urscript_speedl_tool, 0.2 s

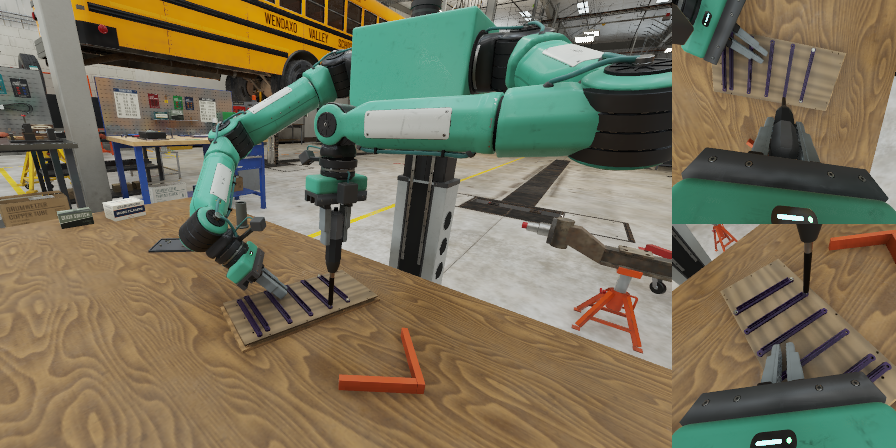R -109 365 584, 71 70 10, 14 0 -99, 8. L 5 218 549, -1 100 -1, 83 2 56, 30. Base. Camera 1155, 1 33 94, 100 -4 0

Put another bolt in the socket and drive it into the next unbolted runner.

speedl(in_tool([0.000, 0.000, 0.000, 0.00, 0.00, 0.00]), a=5) # right
rq_move(234) # right
speedl(in_tool([-0.002, -0.010, -0.001, 0.00, 0.00, 0.00]), a=5) # left
rq_move(209) # left
set_base([0.000, 0.000, 0.00])
